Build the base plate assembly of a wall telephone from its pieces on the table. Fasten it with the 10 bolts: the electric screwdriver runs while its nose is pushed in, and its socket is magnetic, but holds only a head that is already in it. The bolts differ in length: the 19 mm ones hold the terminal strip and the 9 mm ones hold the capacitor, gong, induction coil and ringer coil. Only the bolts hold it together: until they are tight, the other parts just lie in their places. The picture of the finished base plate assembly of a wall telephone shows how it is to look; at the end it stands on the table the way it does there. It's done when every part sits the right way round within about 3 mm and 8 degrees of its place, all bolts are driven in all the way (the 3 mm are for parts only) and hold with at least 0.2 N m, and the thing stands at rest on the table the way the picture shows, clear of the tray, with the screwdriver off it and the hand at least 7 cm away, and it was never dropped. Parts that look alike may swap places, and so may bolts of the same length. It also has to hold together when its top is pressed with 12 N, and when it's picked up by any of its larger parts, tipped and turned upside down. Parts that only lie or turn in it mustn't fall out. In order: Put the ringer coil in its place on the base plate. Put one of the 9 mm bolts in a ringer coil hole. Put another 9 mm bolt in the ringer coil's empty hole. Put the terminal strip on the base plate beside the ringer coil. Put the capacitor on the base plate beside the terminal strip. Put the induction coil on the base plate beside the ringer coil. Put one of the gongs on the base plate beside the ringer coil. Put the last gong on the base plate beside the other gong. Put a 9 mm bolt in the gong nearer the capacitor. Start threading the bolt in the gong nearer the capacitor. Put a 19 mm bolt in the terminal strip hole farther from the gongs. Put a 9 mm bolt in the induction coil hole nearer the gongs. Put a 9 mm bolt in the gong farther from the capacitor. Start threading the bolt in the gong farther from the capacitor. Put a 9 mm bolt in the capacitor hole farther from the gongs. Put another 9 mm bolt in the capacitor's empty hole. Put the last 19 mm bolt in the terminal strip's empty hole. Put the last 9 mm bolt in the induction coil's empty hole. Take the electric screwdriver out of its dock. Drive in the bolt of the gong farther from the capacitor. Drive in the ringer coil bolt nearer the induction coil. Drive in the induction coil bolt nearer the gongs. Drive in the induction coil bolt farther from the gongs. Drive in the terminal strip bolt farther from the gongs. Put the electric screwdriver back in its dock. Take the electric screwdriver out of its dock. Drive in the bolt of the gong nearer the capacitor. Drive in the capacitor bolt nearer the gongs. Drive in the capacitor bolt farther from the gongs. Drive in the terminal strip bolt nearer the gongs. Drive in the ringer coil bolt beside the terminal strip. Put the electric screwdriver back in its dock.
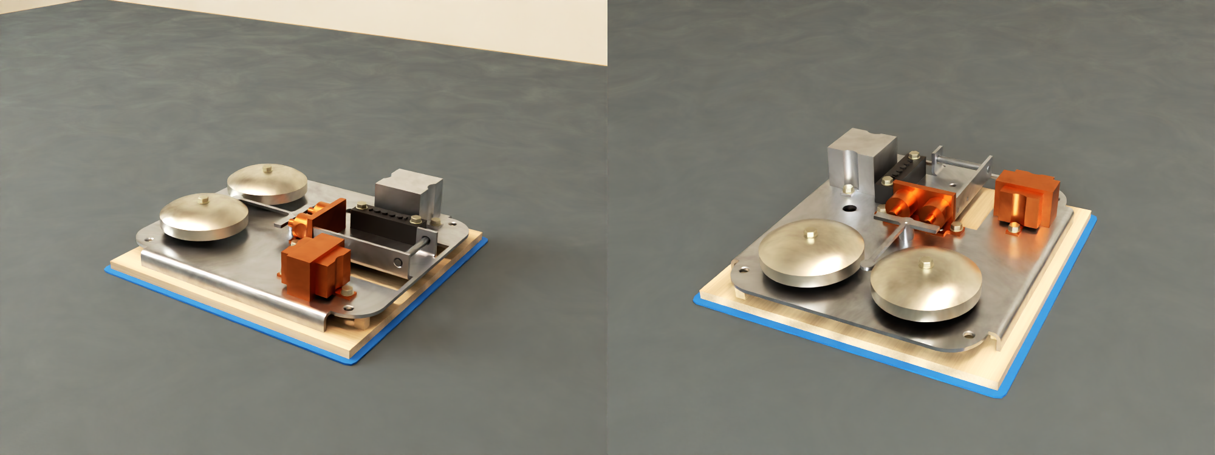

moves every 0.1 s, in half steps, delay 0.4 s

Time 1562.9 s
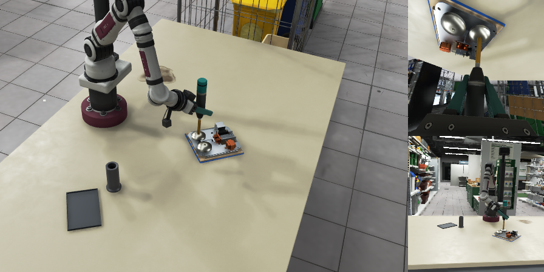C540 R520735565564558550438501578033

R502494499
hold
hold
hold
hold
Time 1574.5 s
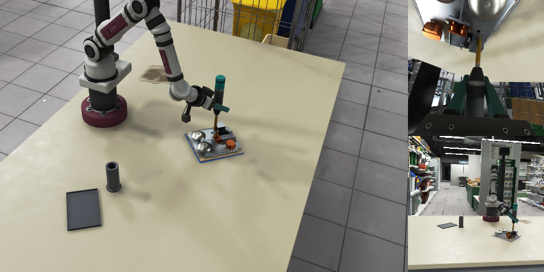C540 R536739577564560549438502578033

R503506501
hold
R500504500
hold
hold
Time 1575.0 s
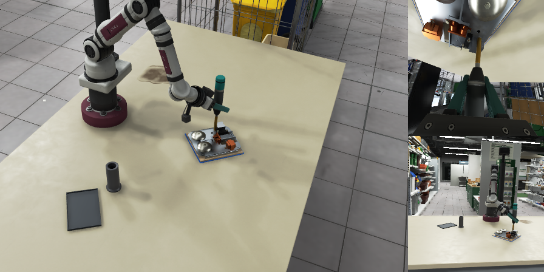C540 R536740577564560549438502578033

hold
hold
R501506502
hold
hold
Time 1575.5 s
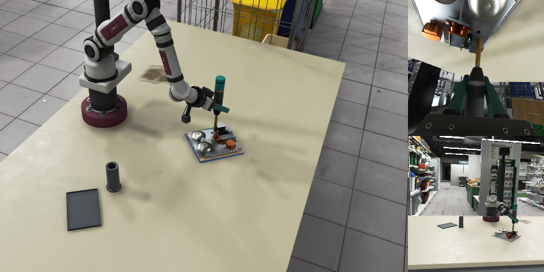C540 R536740577564559549438502578033

R503504501
hold
hold
R501504502
hold
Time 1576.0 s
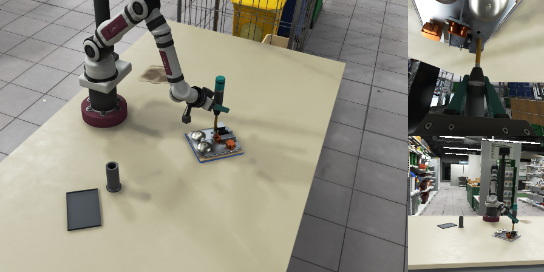C540 R536740577563559550437502578033

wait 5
R501502502
R501498502
R501496502
R500496500
R500494500
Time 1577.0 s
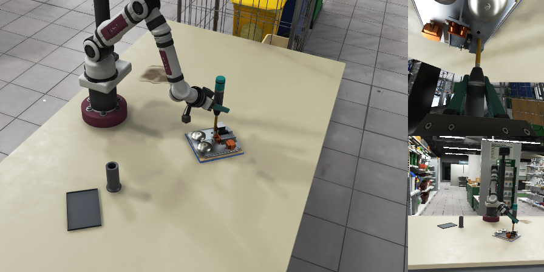C540 R536740577563560549438502578033

R500494500
R500492500
hold
hold
hold
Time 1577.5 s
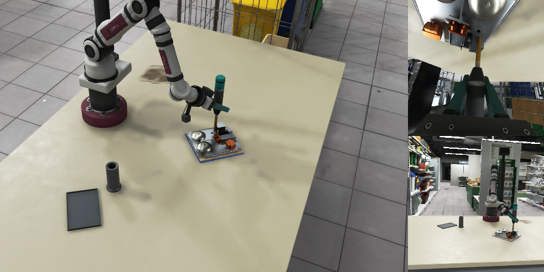C540 R536739577564559549438502578033

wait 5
R500490500
R501476502
R505460502
R511448500
R529462507
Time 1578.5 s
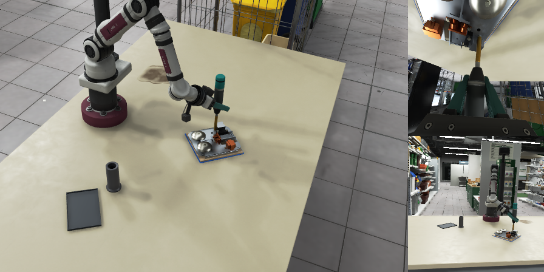C540 R536738577564559549438502578033

R547488516
R543512518
R522530510
R508532503500502500500
R501524502
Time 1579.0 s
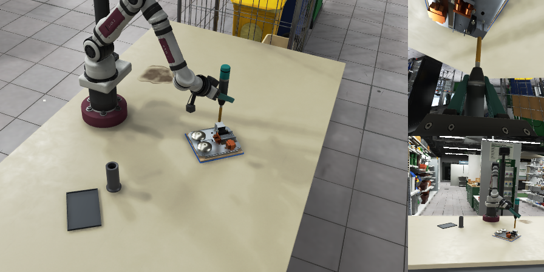C540 R541729578563559549438502578033

R498512501
R499504498
hold
hold
hold
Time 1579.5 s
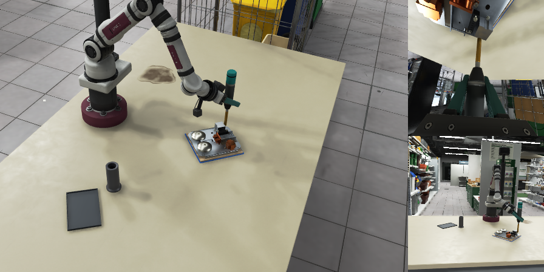C540 R545736580564559549438502578033

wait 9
R497502499
R497504499
R497504499
R500504500
R500504500
R500502500
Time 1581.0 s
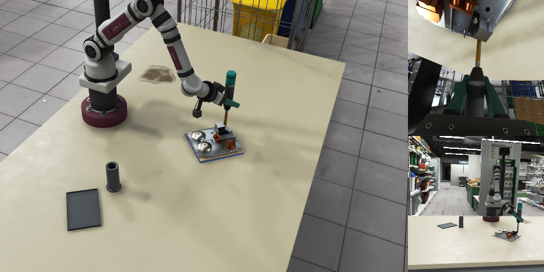C540 R545737580564559549438502578033

R500502500
hold
R502502499
R502504499
R501506502
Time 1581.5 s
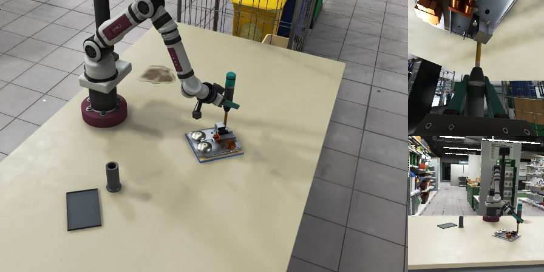C540 R545738580564559549438501578033

R501506502
R500506500
hold
hold
R500506500
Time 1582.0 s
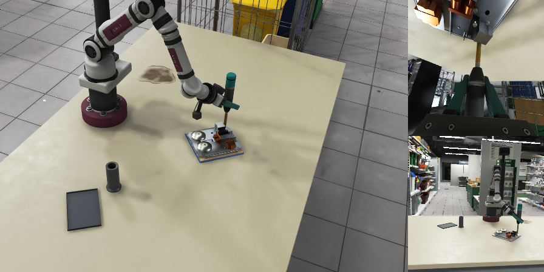C540 R545738580563560549438502578033

R502506499
R503506501
R501506502
hold
hold
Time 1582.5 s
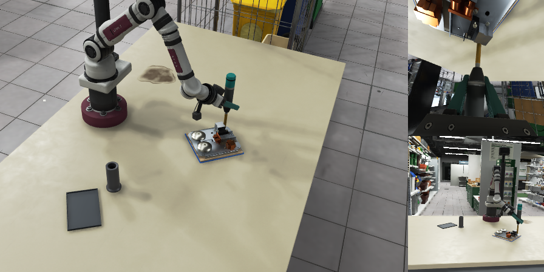C540 R545739580564559549438501578033

hold
hold
hold
R501506502
hold
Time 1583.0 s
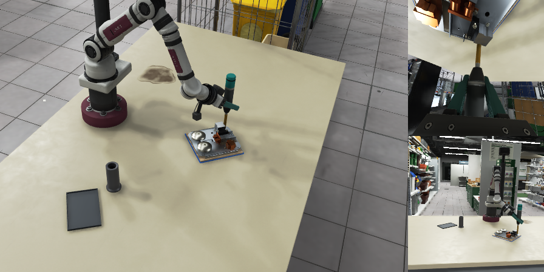C540 R545739580563560549438502578033

R501506502
hold
hold
R500504500
hold
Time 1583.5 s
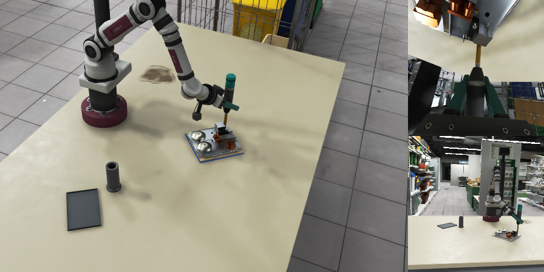C540 R545740580563560549438502578033

hold
hold
hold
hold
R500506500
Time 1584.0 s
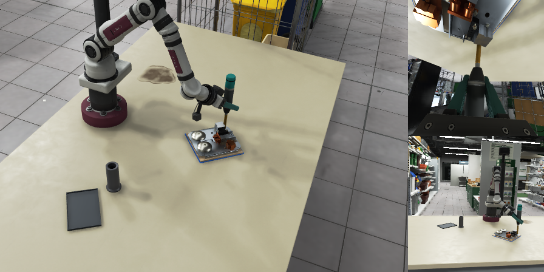C540 R545740580564560549438502578033

hold
hold
hold
R501506502
hold
